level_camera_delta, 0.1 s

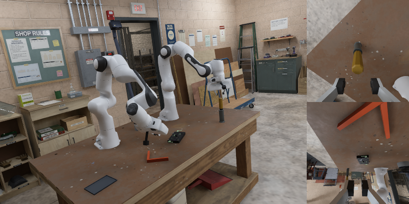R -44 473 1272, 36 75 55, -83 0 55, 13. L 508 392 1814, 0 100 0, -100 0 -9, 46. Camera 643, -3 21 98, 99 13 0

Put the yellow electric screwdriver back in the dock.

L500489501500500500500
